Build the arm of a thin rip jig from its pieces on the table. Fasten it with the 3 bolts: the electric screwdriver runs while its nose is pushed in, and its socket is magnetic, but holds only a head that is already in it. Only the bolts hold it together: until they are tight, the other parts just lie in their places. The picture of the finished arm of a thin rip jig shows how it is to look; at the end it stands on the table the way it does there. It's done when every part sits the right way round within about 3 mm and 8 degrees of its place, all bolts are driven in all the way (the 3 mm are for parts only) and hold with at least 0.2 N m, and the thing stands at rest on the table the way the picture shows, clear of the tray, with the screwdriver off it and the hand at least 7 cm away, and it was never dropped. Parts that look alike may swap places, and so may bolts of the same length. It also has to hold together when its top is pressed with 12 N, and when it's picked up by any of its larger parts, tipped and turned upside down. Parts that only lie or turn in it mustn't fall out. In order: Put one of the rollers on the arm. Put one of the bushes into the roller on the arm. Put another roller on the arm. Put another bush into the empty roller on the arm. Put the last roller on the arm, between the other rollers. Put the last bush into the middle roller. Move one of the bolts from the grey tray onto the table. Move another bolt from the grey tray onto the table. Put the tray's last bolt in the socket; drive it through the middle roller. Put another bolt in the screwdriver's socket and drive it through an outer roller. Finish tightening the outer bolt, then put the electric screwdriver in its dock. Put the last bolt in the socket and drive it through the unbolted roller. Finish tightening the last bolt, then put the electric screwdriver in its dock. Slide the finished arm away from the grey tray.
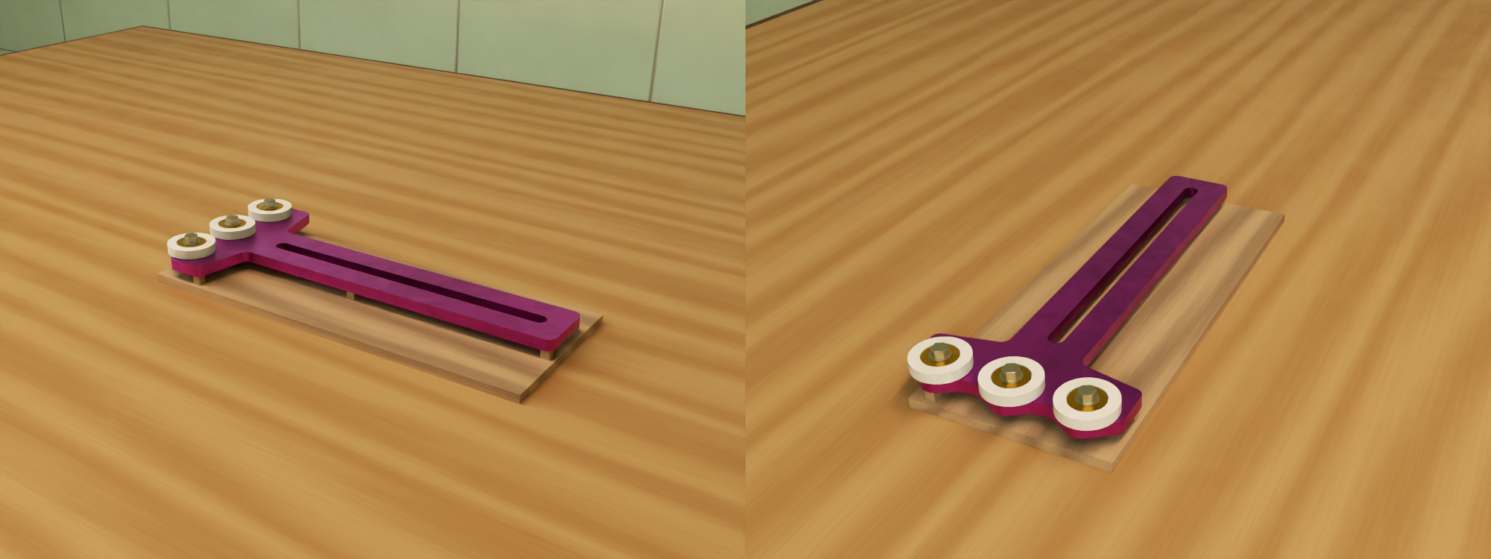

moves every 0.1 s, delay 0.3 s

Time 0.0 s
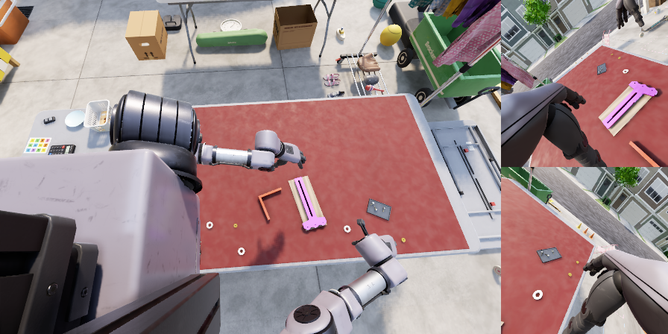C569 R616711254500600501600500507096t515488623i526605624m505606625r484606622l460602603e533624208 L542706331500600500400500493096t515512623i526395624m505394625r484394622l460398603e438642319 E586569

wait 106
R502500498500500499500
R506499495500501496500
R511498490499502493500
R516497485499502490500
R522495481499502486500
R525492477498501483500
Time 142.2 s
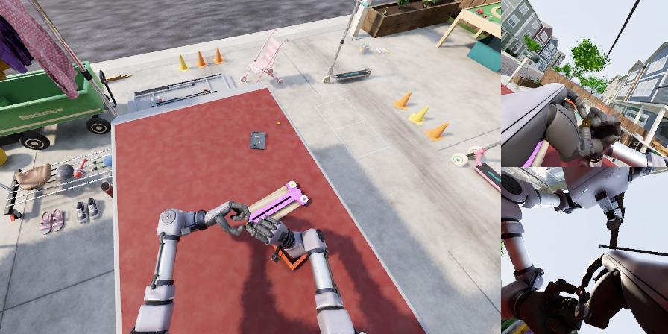C557 R496659300414482548497408461002t517534608i522557609m505545563r488543556l472540551e553652221 L497661300588514455453536419006t516469609i522440610m505457574r489460566l473463560e441651223 E500558

Lt500498499i500504499m500500497r500500497l500500497
Rt500505498 Lt500498500m500500497r500500497
Lm500500497l500500498
Lm500500497r500499498l500499498
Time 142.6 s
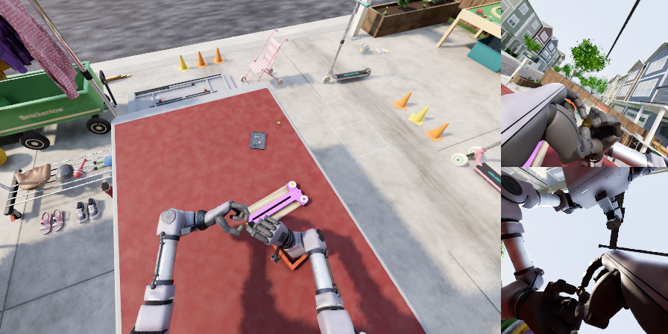C557 R496659300414482548497408461002t517534608i522557609m505545563r488543556l472540551e553652220 L497661300588514455453536419005t516469607i522441609m505456572r489460564l473463558e441651223 E500558

Lr500499498
hold
Ll500499499
hold
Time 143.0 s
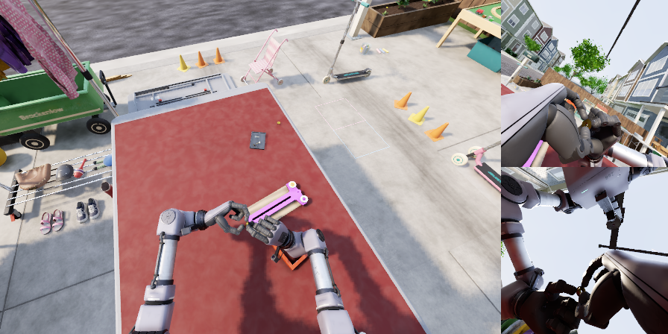C557 R496659300414482548497408461002t517534608i522557609m505545563r488543556l472540551e553652220 L497661300588514455453536419004t515468608i522442609m505456568r489460561l473462556e441651223 E500558

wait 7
Rt500502499i500498499
Rt500499500i500501500
hold
Rt500499500 Lt501498499
Rt500499500i500502500 L501500500
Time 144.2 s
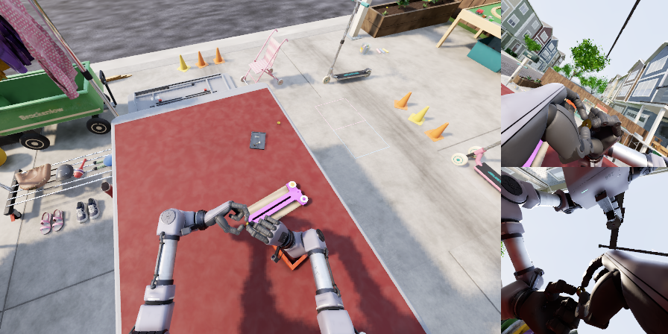C557 R496659300414482548497408461002t516534608i522557609m505545563r488543556l472540551e553652220 L497661300588514455453536419004t515468608i522442609m505456568r488459560l473461554e441651223 E500558

Rt500498500i500502500 Li500502499
Rt500493501i501506500m500500501r500499501l500500501
Rt500491500i501508500m500499505r500498505l500499504
Rt500494500m500499506r500499505l501497505
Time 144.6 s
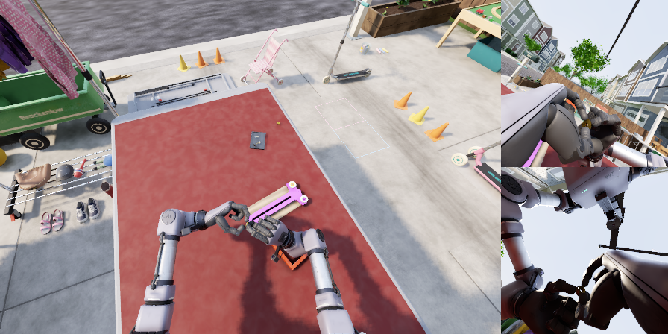C557 R496659300414482548497408461004t516533608i522559609m505545563r488543556l472540551e553652221 L497661300588514455453536419004t516469608i522442609m505456568r488459560l473461554e441651223 E500558

Rt499498500i500503501m500500506r500499505l501498506
Rm500500506r500499505
Rm500500505r500499504l500500503
Rr500499504
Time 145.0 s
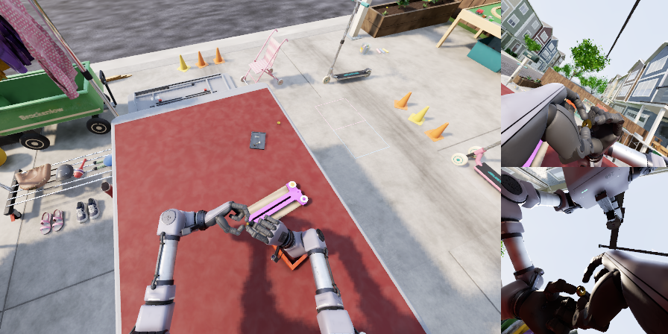C557 R496659300414482548497408461016t516525608i523567609m505544568r488542560l473538555e553652221 L497661300588514455453536419004t516469608i522442609m505456568r488459560l473461554e441651223 E500558

Rm500500502
Rl500500501
hold
hold
hold
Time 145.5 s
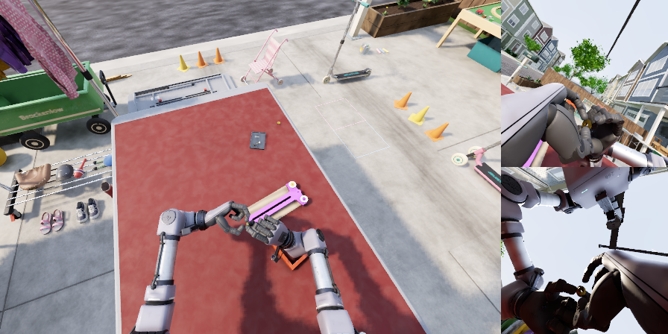C557 R496659300414482548497408461015t515525609i523567610m505544574r489540566l473537560e553652221 L497661300588514455453536419004t516469608i522442609m505456568r488459560l473461554e441651223 E500558

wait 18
R501500500 L499500500
R503500499 L498499501
R505501497 L496499502
R508501496500500499500 L495499504500501501500
R511500496498500498500 L493499505501502502500
R515499497496501497500 L492498506501502502500
R518499497495501495500 L489499505501501503500
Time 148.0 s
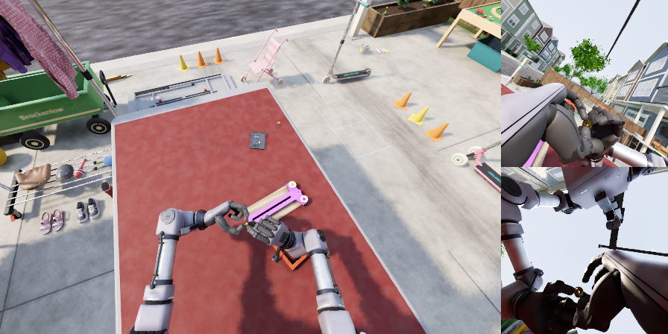C557 R498659300414482548497408461015t515525609i523567610m505544574r489540566l473537560e554652220 L496661300588514455453536419004t516469608i522442609m505456568r488459560l473461554e440651223 E500558

R521498497493500493500 L487501505502501504500
R522497499490501492500 L486503506504502506500
R524495502489502491500 L485504508505502507500
R524494503488502490500 L484506507505501508500
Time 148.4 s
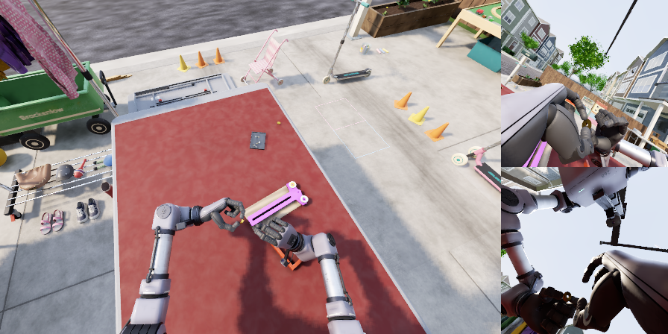C557 R504660298414490549492406466015t515525609i523567610m505544574r489540566l473537560e559653214 L492660302587518453450536421004t516469608i522442609m505456568r488459560l473461554e437650227 E500558

R526493504487503489500 L484508506505501509500
R526494505486504489500 L484509505506501509500
R526494505486505489500 L484509506507501510500
R526494506487506489500 L483509506507501510500
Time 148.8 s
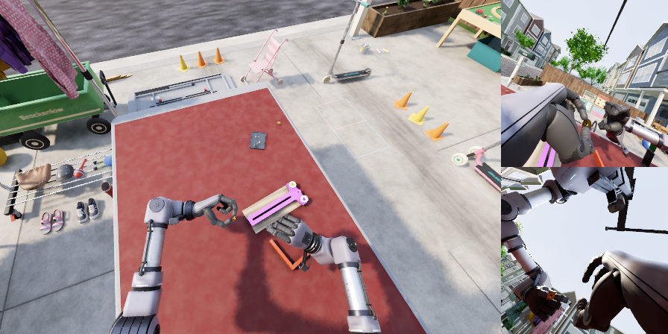C557 R514658299414510551478404482015t515525609i523567610m505544574r489540566l473537560e571652206 L486663305583530453445535425004t516469608i522442609m505456568r488459560l473461554e433649231 E500558

R526494506487506489500 L484509505506501510500
R527493507487507489500 L484510505506501510500
R528494508487508490500 L484509506507502510500
R528494508487508490500 L483509506507501510500
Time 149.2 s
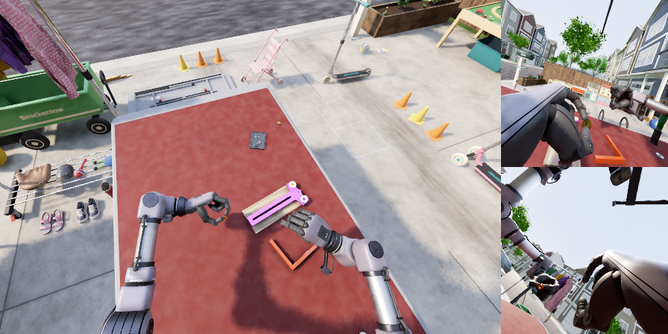C557 R526657301422536551461408504015t515525609i523567610m505544574r489540566l473537560e585648200 L478667308577546456439534429004t516469608i522442609m505456568r488459560l473461554e429647233 E500558

R528494508488509490500 L484509505506501510500
R529494509488510490500 L483510504506501511500
R529494510488510490500 L483510505507501511500i500501500
R529495510488511490500 L483510506507501510500
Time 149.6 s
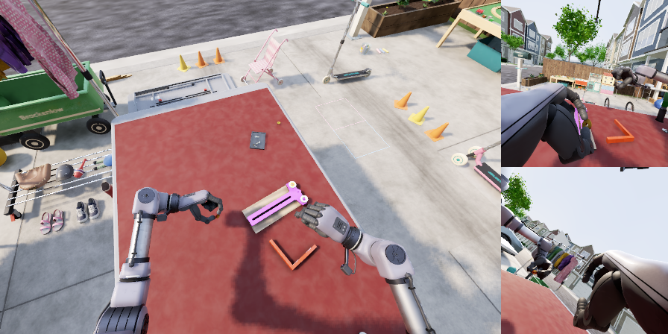C557 R538655304434558549448419527015t515525609i523567610m505544574r489540566l473537560e598642197 L470672310568561460432531433004t516469608i522442609m505456568r488459560l473461554e426646235 E500558

R530496510489512490500 L484510506507501510500t500497499
R530496511489512491500 L484510505506501510500i500502499
R531496511489513490500 L484510505506501510500
R531496512490514490500 L484509506507501510500
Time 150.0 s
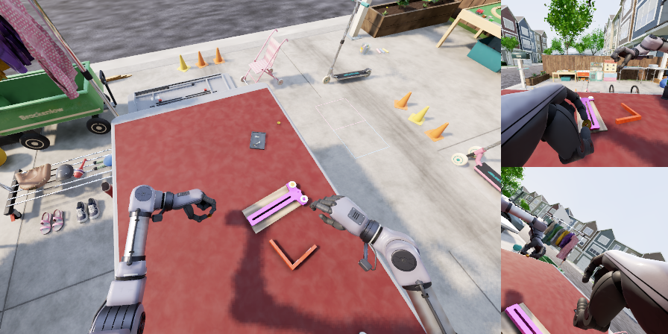C557 R552653308451575545443434549015t515525609i523567610m505544574r489540566l473537560e606637197 L463677313557575466427527437004t516468608i522442610m505456568r488459560l473461554e425645236 E500558

R531496512491514491500 L484509505507501510500
R531496513491514491500 L484510505507501510500
R531496513491514491500 L485510505506501510500t501498499
R528497512492513492500 L485510505506501510500
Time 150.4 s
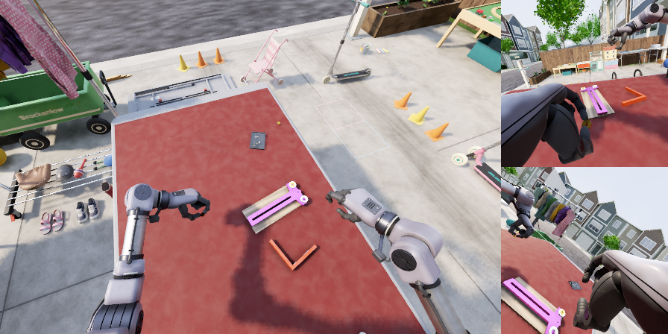C557 R566651313470587539446451568015t515525609i523567610m505544574r489540566l473537560e609634200 L455682315544585473423521440004t515468608i522442610m505456568r488459560l473461554e424645237 E500558

R526498510493511493500 L485510505507501510500
R521499508495509495500 L484510504507501510500
R517499507496508495500 L484511505507501511500
R511499505497506496500 L484511505506501511500
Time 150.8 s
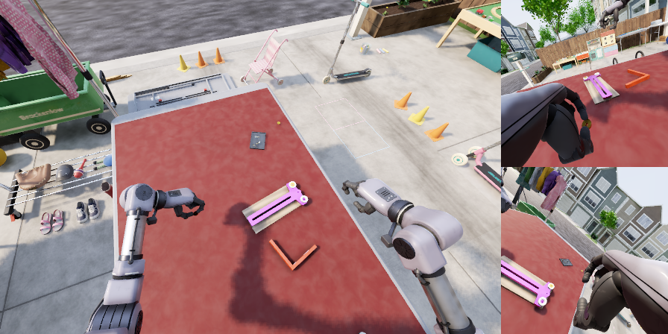C557 R580649318489594532456467584015t515525609i523567610m505544574r489540566l473537560e610634206 L447687318531593481419515443004t515468608i522442610m505456568r488459560l473461554e424645237 E500558

R507499503498503498500 L486510505506501509500
L487510504506501508500
R502500500 L489508503505501508500
L490506502504501507500
